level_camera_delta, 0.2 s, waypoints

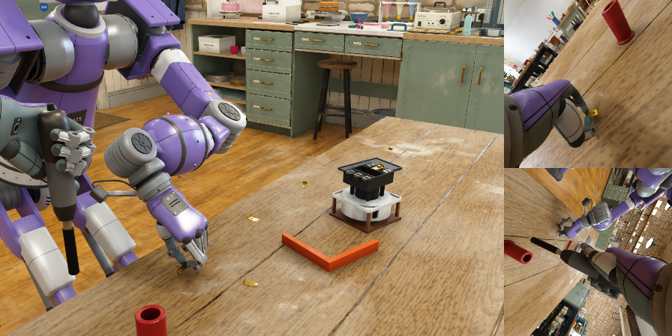R -171 207 529, 91 38 -15, 10 15 98, 0, tips 65 96 79, 21 36 81, 5 32 72, -11 30 67. L -111 478 769, 14 98 14, -76 2 65, 1, tips 18 -35 105, 18 -59 107, 7 -45 65, -10 -42 57. Base. Camera 1254, 0 36 93, 100 0 0

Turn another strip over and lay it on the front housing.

R500499500500500500500t499499502i500500499m500501497r500501497 L504498496509515492499t500498499i501502499m500501501r500500500 B500500500
